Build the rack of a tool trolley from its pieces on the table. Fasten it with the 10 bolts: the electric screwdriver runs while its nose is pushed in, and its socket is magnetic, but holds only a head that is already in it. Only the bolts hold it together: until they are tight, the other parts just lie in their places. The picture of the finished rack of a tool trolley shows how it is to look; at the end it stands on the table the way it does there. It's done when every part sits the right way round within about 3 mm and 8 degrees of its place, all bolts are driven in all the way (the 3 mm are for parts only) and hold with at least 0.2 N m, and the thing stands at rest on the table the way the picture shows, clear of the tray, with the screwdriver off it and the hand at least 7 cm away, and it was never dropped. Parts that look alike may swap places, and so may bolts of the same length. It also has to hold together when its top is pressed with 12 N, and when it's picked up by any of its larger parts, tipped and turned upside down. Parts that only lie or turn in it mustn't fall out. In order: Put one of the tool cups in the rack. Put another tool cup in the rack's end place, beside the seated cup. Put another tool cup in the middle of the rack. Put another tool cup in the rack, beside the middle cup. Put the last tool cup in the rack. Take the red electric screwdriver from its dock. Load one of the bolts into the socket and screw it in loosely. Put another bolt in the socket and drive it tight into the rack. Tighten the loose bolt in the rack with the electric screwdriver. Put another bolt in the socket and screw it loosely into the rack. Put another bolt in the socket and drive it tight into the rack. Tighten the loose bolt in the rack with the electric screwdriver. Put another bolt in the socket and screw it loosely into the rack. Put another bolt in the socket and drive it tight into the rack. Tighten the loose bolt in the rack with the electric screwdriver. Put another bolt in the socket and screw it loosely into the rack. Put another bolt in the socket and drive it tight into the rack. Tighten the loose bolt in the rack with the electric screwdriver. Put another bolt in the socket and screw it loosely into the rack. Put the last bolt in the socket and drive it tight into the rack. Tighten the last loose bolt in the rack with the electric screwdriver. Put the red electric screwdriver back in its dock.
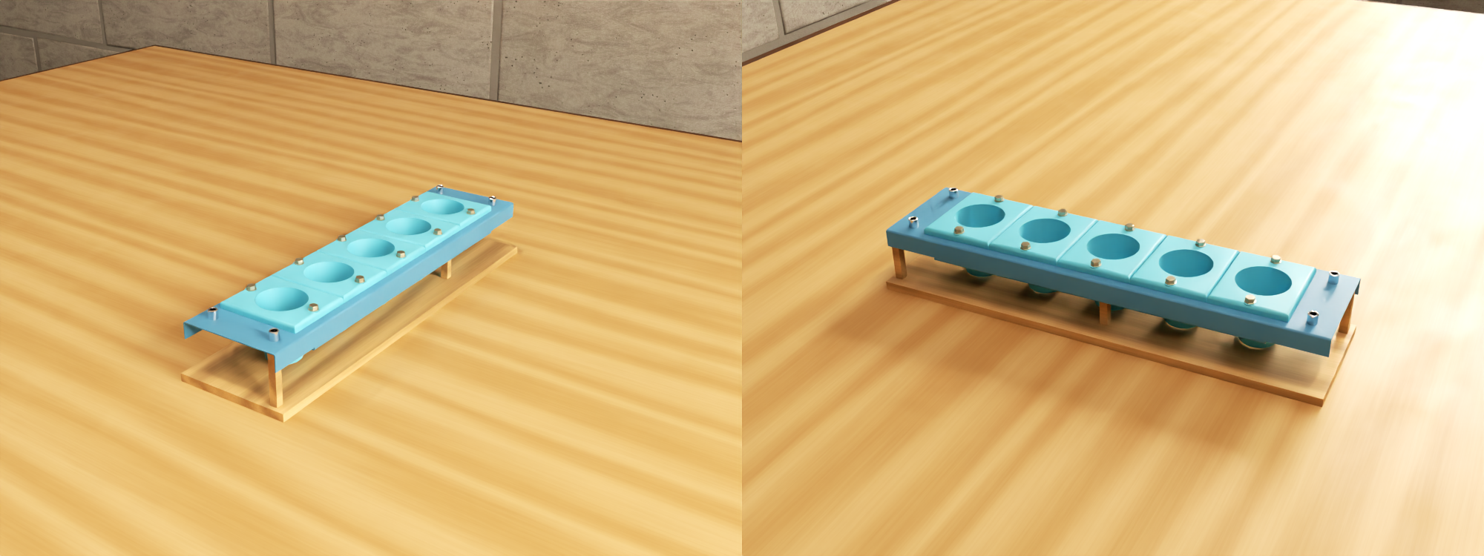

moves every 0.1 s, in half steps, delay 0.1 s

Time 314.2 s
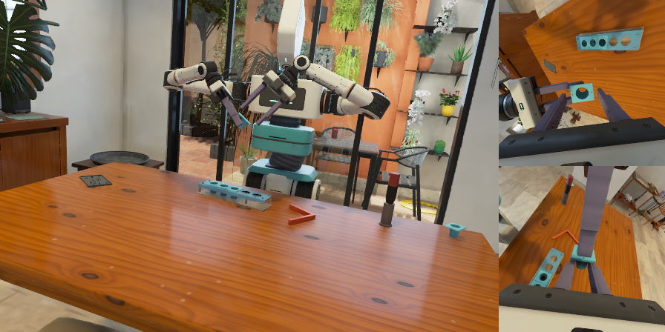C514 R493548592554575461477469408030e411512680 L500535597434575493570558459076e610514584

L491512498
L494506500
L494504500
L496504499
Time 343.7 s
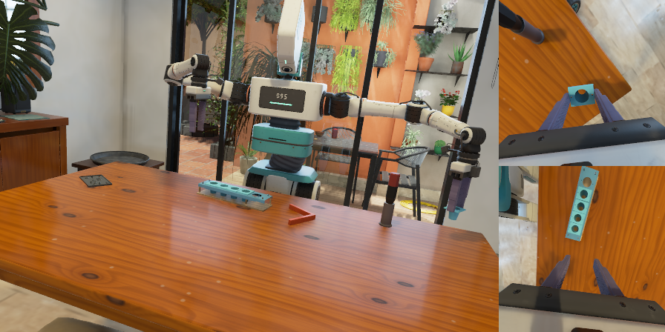C514 R446560623498600502465501406058e411506687 L689595564498600500579502562060e672519637

L423450467501494502500
L421450468
L423450467500496500500
L425452469501494502500
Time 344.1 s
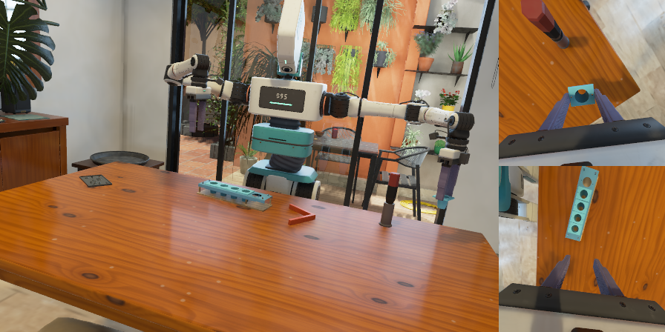C514 R446560622498600502465501406058e411506687 L673583558497600499576502564060e671520633

L424452471501494502500
L418454475501496502500
L412464483500496500500
L407474494500494500500
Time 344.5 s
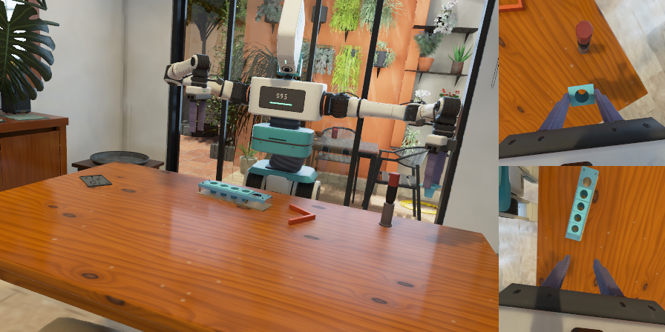C514 R446560622498600502465501406058e411506687 L658574552497600499574503567060e667521625

L406486505501494502500
L408494513501496502500e489496482
L407500515502496501500
L401502517501494502500
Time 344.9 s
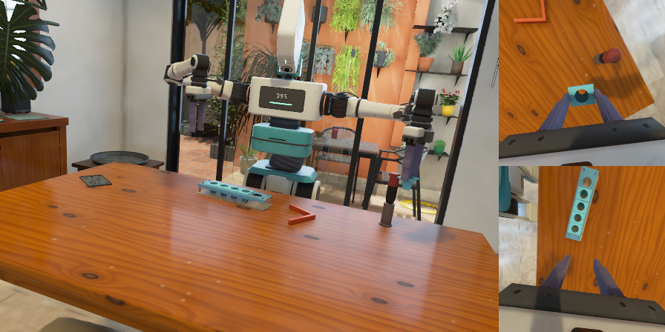C514 R446560622498600502465501406058e411506687 L635569552497600499571502570060e664521619

L398502520501494502500
L400498519501494502500e474498466
Re501504498 L403498518501494502500
L405500518501494502500e467498462
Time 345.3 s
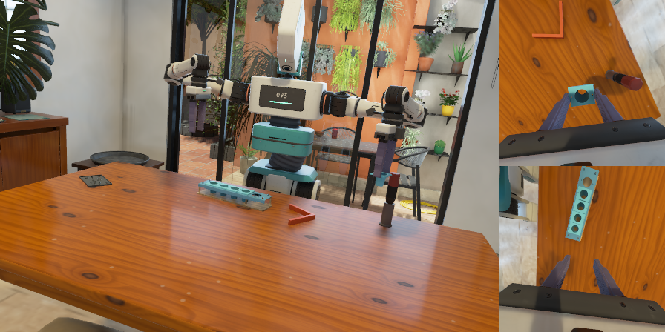C514 R446560622498600502465501406058e411505687 L613569556497600499568502574060e659521613

Re501506498 L405500518502494501500
L401500517501494502500e457494456
L400504519500496500500
L398498520500496500500
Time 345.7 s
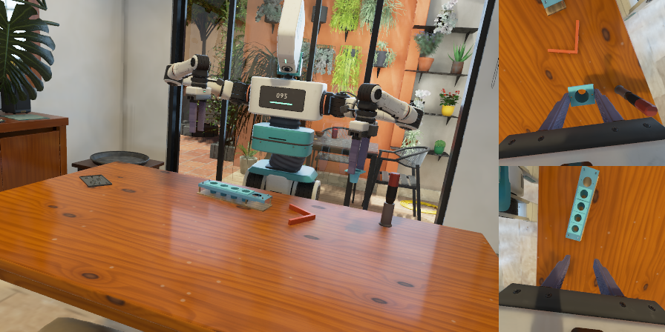C514 R446561623498600502465501406058e411506687 L592569560497600500564502577060e651522604

L402504521501494502500
L407502515501494502500
L405502516501494502500
L401500519501494502500e428494464
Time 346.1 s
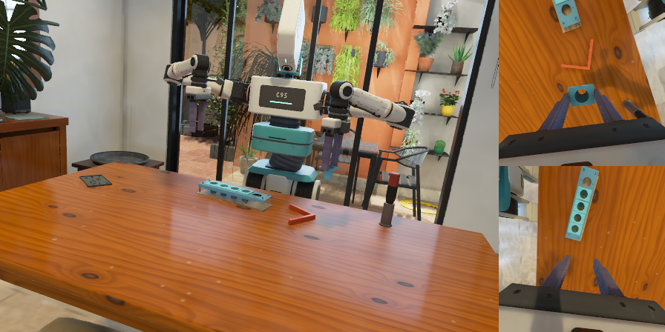C514 R446560622498600502465501406058e411506687 L570569564497600500561502579060e637522594

L400502521499494502500
L403502525498494501500
L413510532500494500500
L426520539501494502500
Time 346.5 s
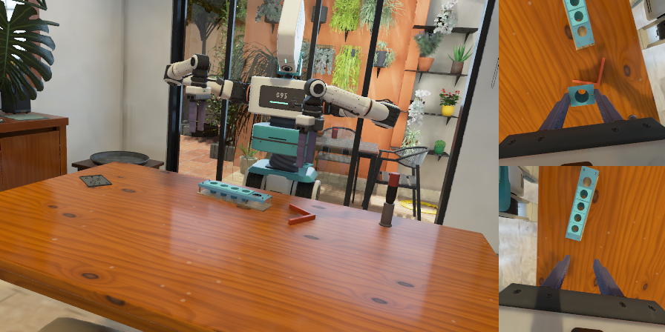C514 R446560623498600502465501406058e411506687 L549570569497600500557502582060e620522586

L433532552
L438540563501496502500
L441544566501494502500
L445544565501494502500
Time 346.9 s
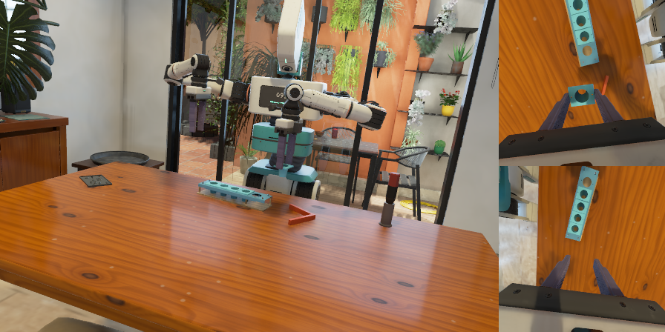C514 R446560622498600501465501406058e411506687 L533576580497600500553502584060e608525584

L446544567500494500500
L447544571500494500500
L451548561501494502500
L459550549501496502500
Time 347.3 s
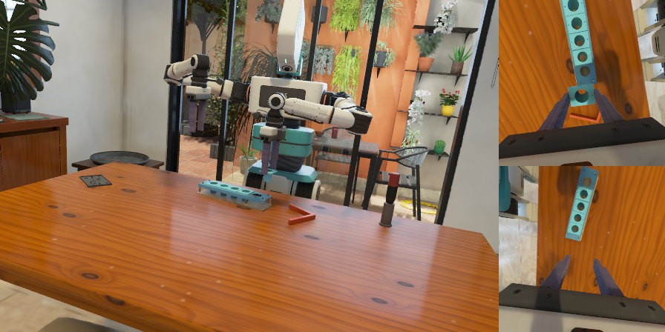C514 R446560622498600502465501406058e411506687 L521586595497600499549502587060e596530584

L473546530
L486538516501498502500
L495528505
L499520502
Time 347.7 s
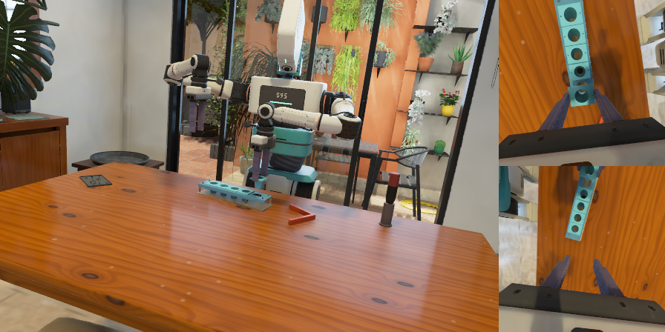C514 R446560623498600502465501406058e411506687 L515596602497600499547502588060e589536586

L499512498
hold
hold
hold
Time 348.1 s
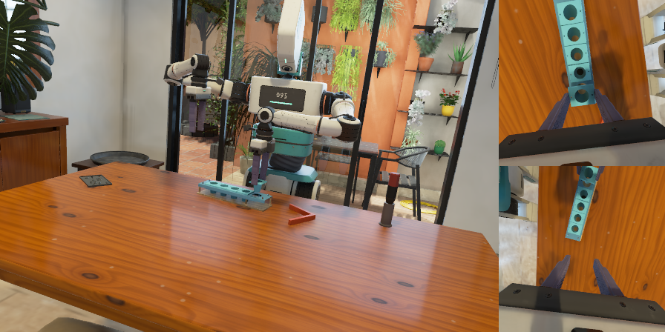C514 R446560623498600501465501406058e411506687 L515599602496600500547502588060e589537586

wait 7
L500506500
L502514501
L502522501
L502528499
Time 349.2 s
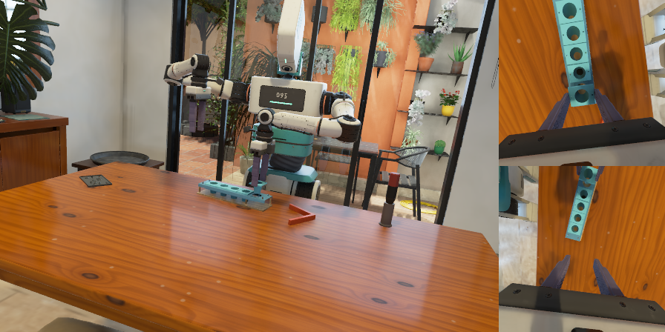C514 R446560622498600501465501406058e411506687 L515601603496600500547502588060e590538586

L501532498
L502530499
L501526502
L500520500
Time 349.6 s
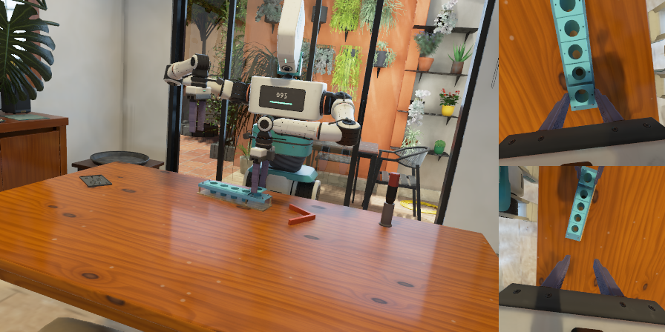C514 R446560622498600501465501406058e411506687 L515608603496600500547502588060e590541587

L498514501
L498510501
L500508500
L500506500
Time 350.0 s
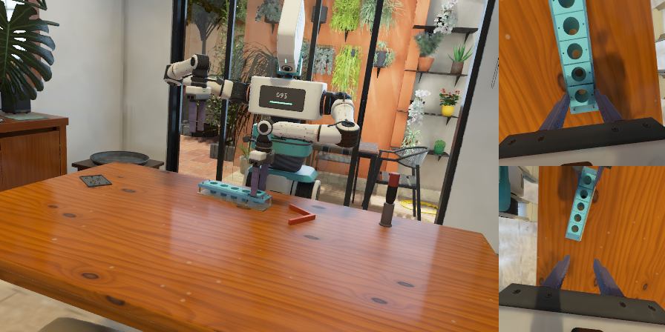C514 R446560622498600501465501406058e411506687 L515610603496600500547502588060e590543587

L500506500
L500506500
L500504500
L500504500
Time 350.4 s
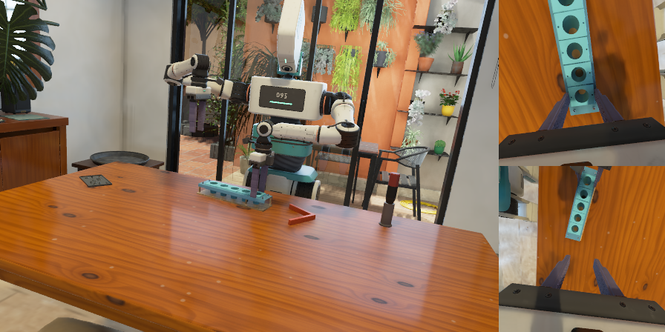C514 R446560623498600501465501406058e411506687 L515612603496600500547502588060e590543587

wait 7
L500504500500500500516
hold
hold
hold
hold
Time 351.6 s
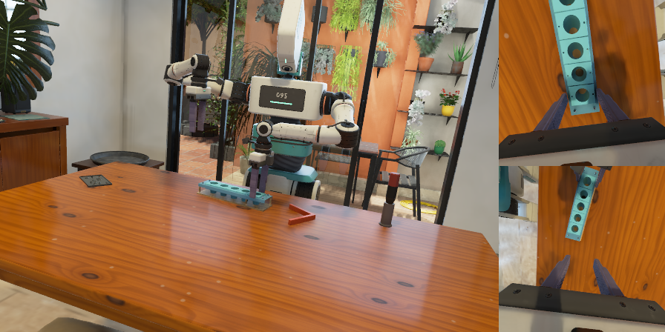C514 R446560623498600501465501406058e411506687 L515612602496600499547502588076e590543587

hold
hold
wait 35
L500496500
L500488500
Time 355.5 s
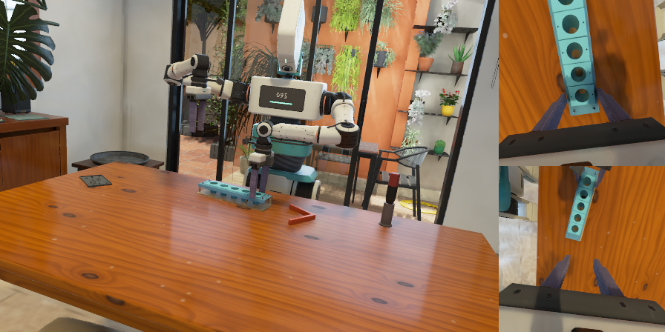C514 R446560622498600501465501406058e411506687 L515612603496600500547502588076e590543588

L502472499
L503458497
L512450492
L526446491502498499500
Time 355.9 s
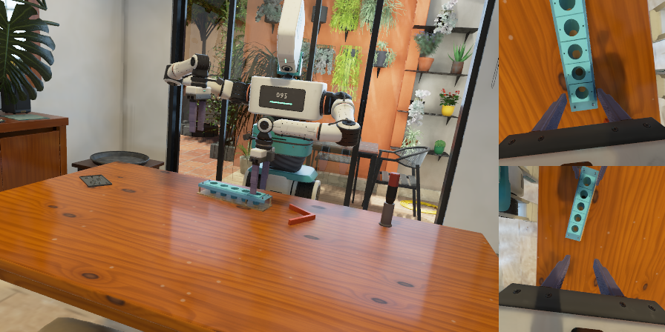C514 R446560622498600501465501406058e411506687 L515607602496600499547502588076e590541587

L541446484502496499500
L553446475
L565446472499496498500
L574444469499496498500
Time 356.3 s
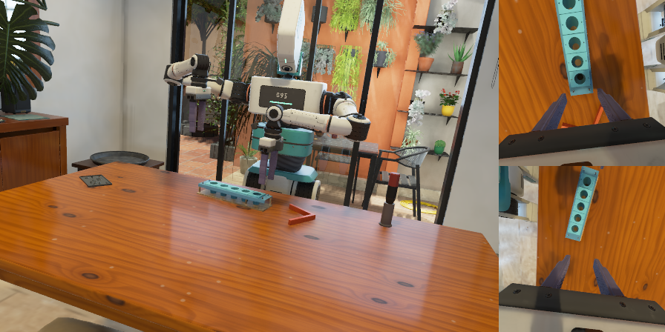C514 R446560622498600501465501406058e411506687 L522596600496600500545502589076e599535585

L576444467499496498500
L574446467501496498500
L574446467501494498500
L576444467499494498500
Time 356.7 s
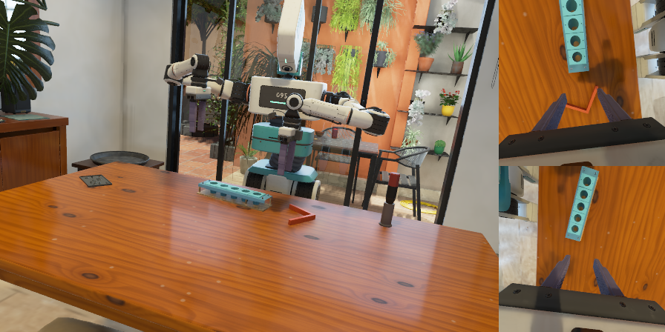C514 R446560622498600501465501406058e411506687 L540582592496600499542502591076e615528586

L576446467499496498500
L572448468499496498500
L568448469499496498500e554464524
Re501502498 L568448469501496498500e551456527
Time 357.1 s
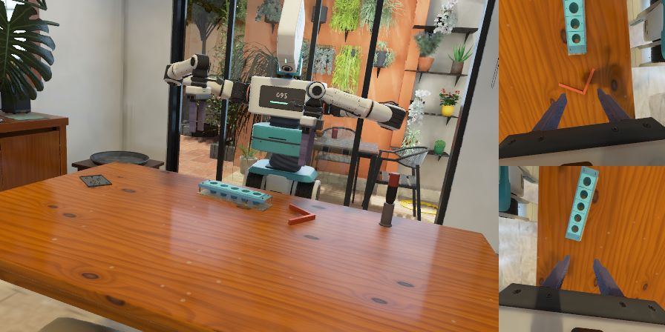C514 R446560623498600501465501406058e411506687 L556570584497600499539503592076e630523590

L564452470499496498500
L559458473499496498500
L544466480
L528480488499498498500e513484511
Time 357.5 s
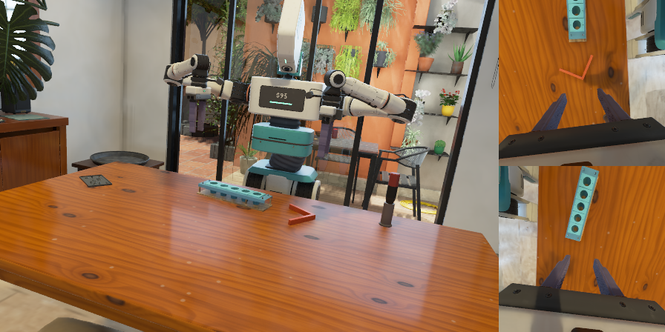C514 R446560622498600501465501406058e411506687 L570559578497600499536502593076e641516596

L511492495
hold
L500500500
hold
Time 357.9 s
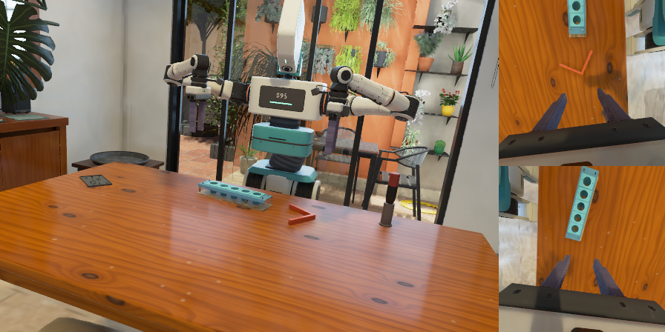C514 R446560622498600501465501406058e411506687 L574557576498600498536502593076e643514598

hold
B498500500
B489500500
B474500500
L502498506500500500500 B459500500
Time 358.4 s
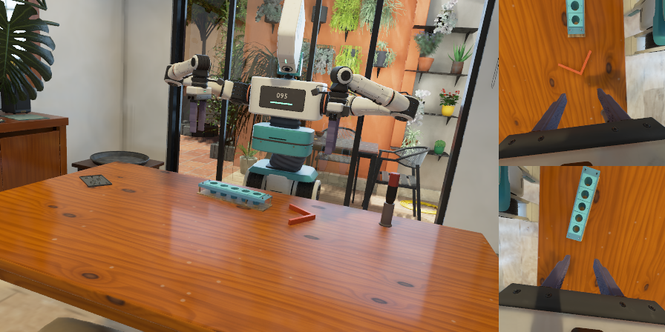C514 R447561625498600502465501406058e411506689 L575557579498600499536502593076e643514599

B449500500
B445500500
B447500500
B454500500
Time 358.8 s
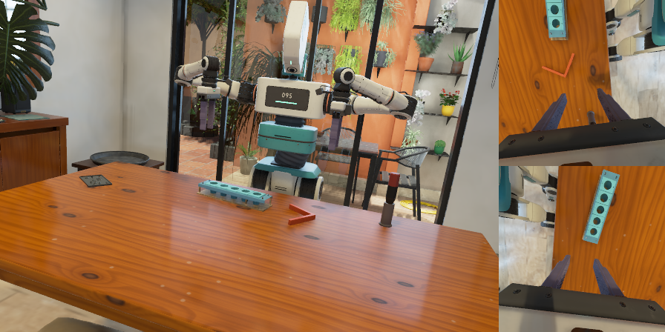C514 R455560647498600502465501406058e419506708 L583557600498600499536502593076e651514619

B466500500
L499502496 B481500500
B494500499
R496502499502502499500 L495502495 B501500494
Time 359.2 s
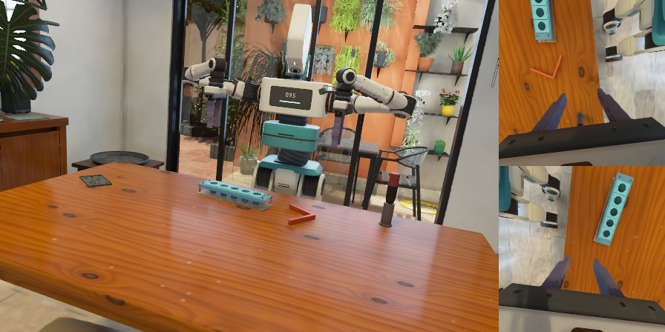C514 R459560659498600501465500406058e424506723 L588557613498600498536502593076e656514634

R492502508502504499500 L488500495500502500500 B502500485
R486500518500506500500 L478500496500506500500 B501500476
R485500525500506500500 L470500497500508500500 B500500468
R485500526500506500500 L469500495500508500500 B499500461
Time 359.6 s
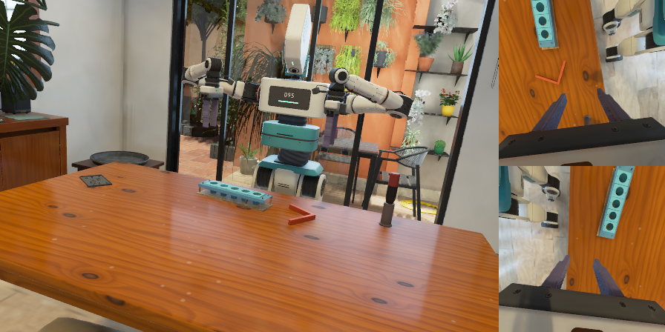C514 R453560667498600502457501410058e423507731 L577557610498600499543502590076e650514628

R485500524500506500500 L471500495500506500500 B499500454
R487500527500506500500 L472500500500506500500 B499500447
R489500524500506500500 L474500500500506500500 B500500441
R492500524500506500500 L476500501500506500500 B500500436
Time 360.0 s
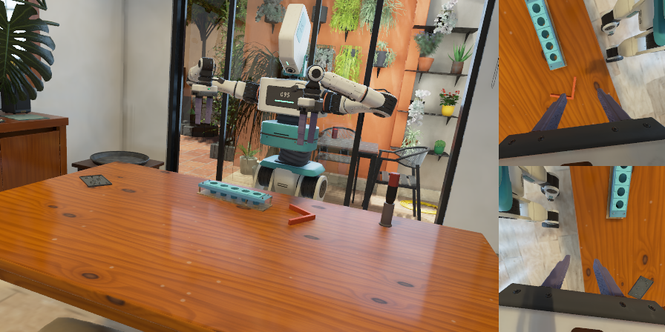C514 R443560689499600502440501420058e425508756 L553557609498600500560501580076e629514614

R494500522500506500500 L478500501498506501500 B500500431
R495500519500506500500 L482500504498504501500 B500500427
R497500517 L482500505500504500500 B500500424
R498500514502504499500 L485500504500504500500 B500500421
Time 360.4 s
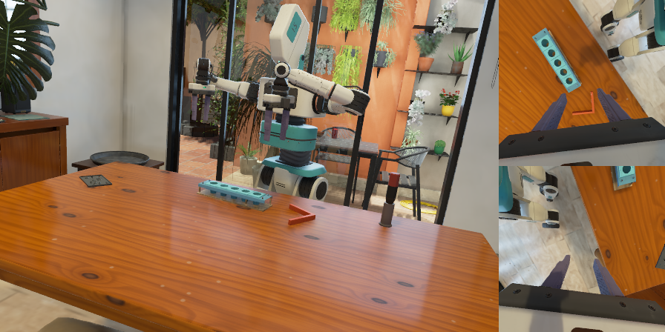C514 R437560720499600502421501438058e435510789 L523557614498600500578502562076e598513602

R501500513 L490500504 B500500419
R501500510 L493500504500502500500 B500500419
B500500419
B500500420
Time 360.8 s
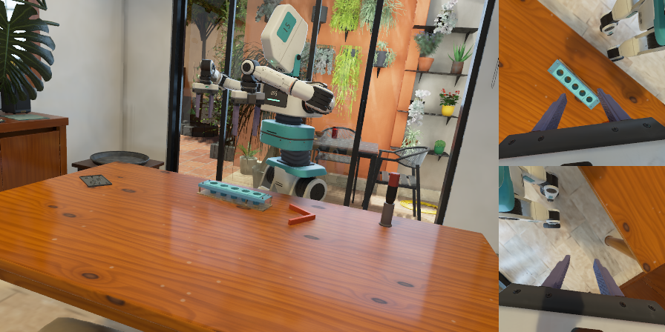C514 R439560753500600502408501461058e455511820 L493557628498600501592501539076e563513597

L501500498499500502500 B500500422
R499500495 L504498498 B500500425
R497500492 L507498495500498500500 B500500429
R496500489502498501500 L509500491500496500500 B500500433
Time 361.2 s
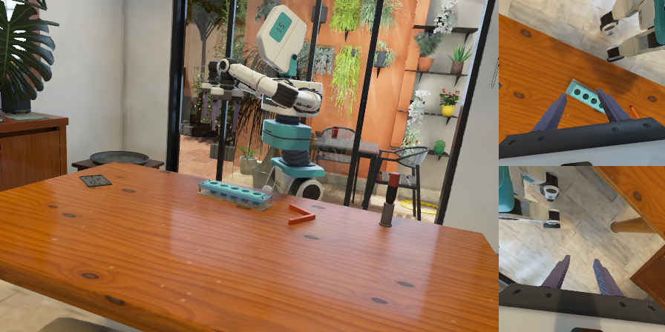C514 R447560780501600502401501484058e479510842 L472557646498600501599502516076e531513600

R494500487502496501500 L511500489 B500500438
R492500485500496500500 L510500489500496500500 B500500444
R490500483500494500500 L512500485500494500500 B500500450
R488498481500494500500 L512500482500494500500 B500500457
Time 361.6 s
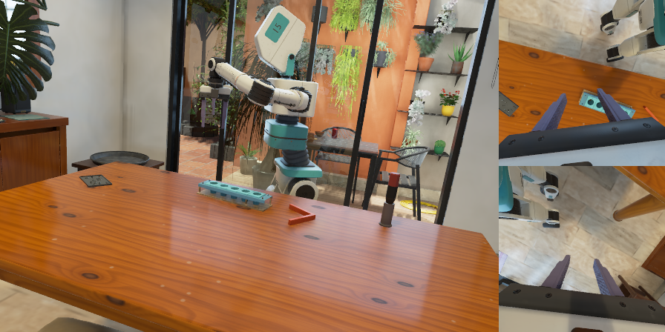C514 R457561798501600503400501499058e500510854 L460557661498600501600502501076e509513606

R486498479500494500500 L514500480500494500500 B500500464
R485500477500494500500 L514500476500494500500 B500500472
R485500476500494500500 L515500476500494500500 B500500480
R483500474500494500500 L517500474500494500500 B500500488
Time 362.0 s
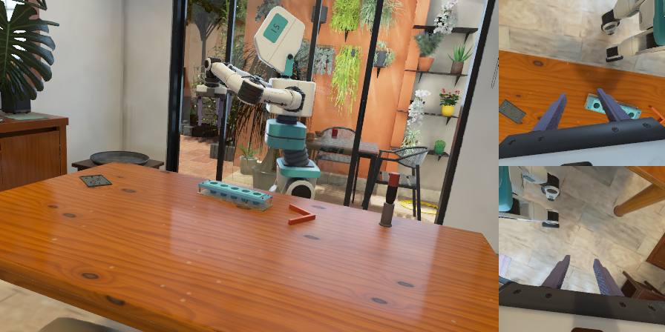C514 R461560803501600503400501505058e509508857 L456557667498600501600502495076e499514609

R482500474500492500500e477488484 L517500473500492500500e528496479 B502500496
R484500478500492500500 L514502475500494500500 B512500500
R485500483 L510500483502496500500 B527500501
R487502489500498500500 L501502492 B541500500
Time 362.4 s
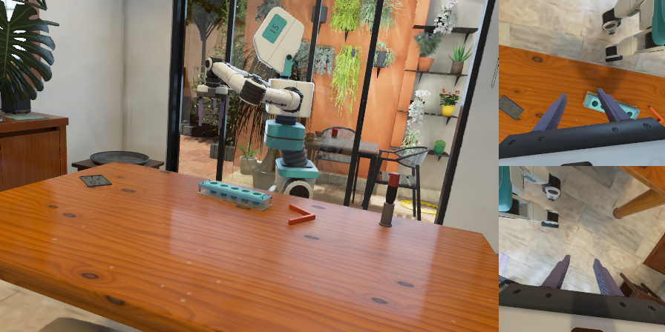C514 R456560799501600503400501501058e505506855 L456556663497600501600503499076e500514606

L496504496500498498500 B550500500
B553500500
R500500500 B549500500
B540500500
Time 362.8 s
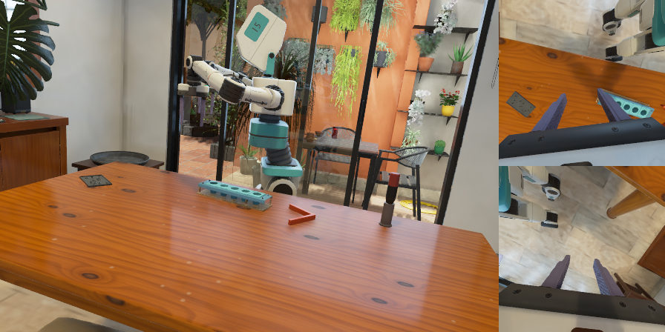C514 R432560798501600503400501500058e483506854 L434557662498600502600502500076e482514605

B525500500
B509500500
R504498498 L508496499 B501500504
R499498492500496502500 L511498493500498502500 B500500512
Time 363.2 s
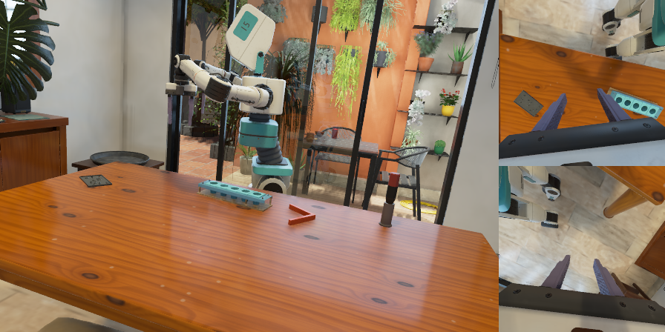C514 R423560798501600503400501500058e471506853 L425557662499600502600501500076e469514605

R488500483500494500500 L510502483500494500500 B503500521
R482500476500494500500 L513502477500494500500 B506500530
R485500472500494500500 L517500476500494500500 B508500537
R488500474500492500500 L520500477500492500500 B509500544
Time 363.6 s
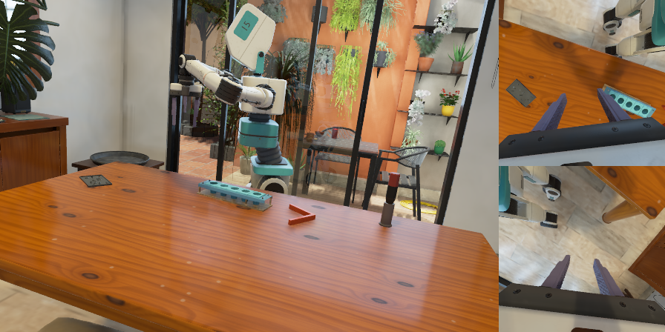C514 R414560786501600503401501489058e460506848 L432557651498600501599502511076e479514600

R488500475500492500500 L520500479500492500500 B510501551
R489500475500494500500 L520500482500494498500 B512501558
R490500475500494500500 L519500482501494498500 B513501563
R493502477500494500500 L517500486500494500500 B513500568
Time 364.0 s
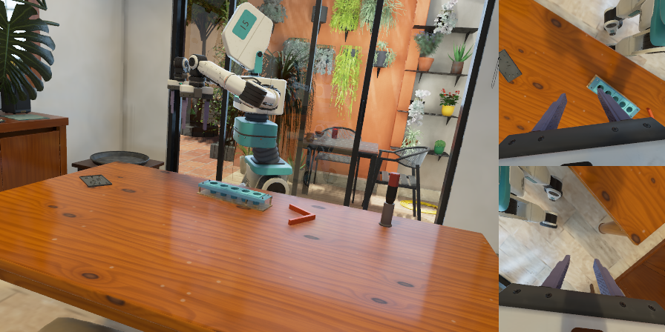C514 R400560761501600503405502468058e434505831 L446557632498600501595502532076e501515592

R496500482499496502500 L517500489500496500500 B514501572
R498498484499496502500 L517500492500496500500 B514501576
R499500484 L513500491 B515501579
R501500487500498500500 L512500495500498500500 B515501580
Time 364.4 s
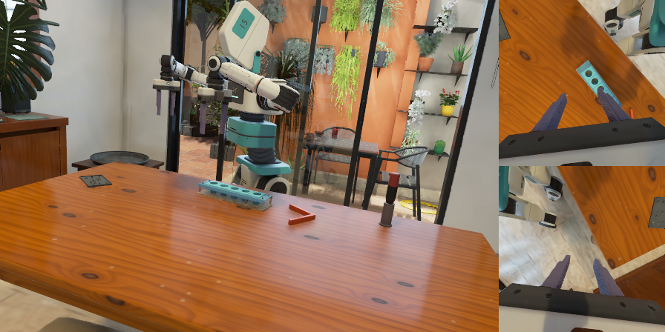C514 R390560727500600503417501444058e406504804 L467557615497600500583502556076e531516589

R499500490500498500500 L508500498498498499500 B516501581
R501500496500498500500 L506500499 B516501581
B516501580
L500500500 B515501578
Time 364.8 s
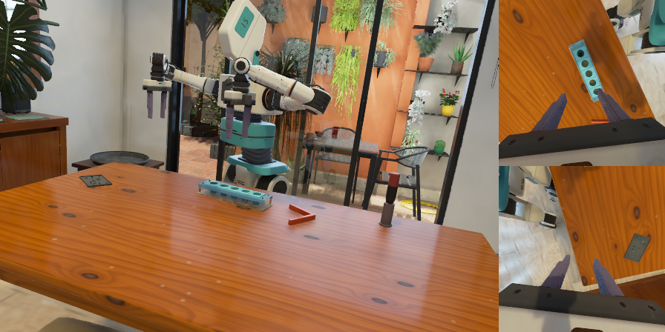C514 R388560690499600503434502425058e384504768 L492557603498600499566502575076e560516595

R500500503 L497500500 B514501576
R498500507498502501500 L494500499 B514501573
R497500510 L492500499500502500500 B513501569
R493500511500504500500 L487500499500504500500 B512501563
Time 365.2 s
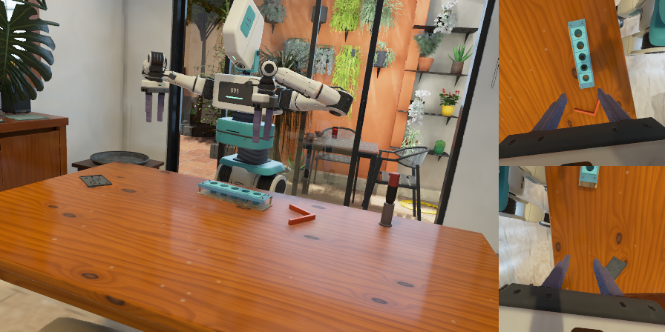C514 R394560660498600502453501412058e372504734 L515557598498600498547502588076e584516606

R492498514500504500500 L483500498500504500500 B511501557
R491498518500504500500 L479500497500504500500 B510501551
R487500519500506500500 L479500496500506500500 B509500545
R487500520500506500500 L477500496500506500500 B507500538
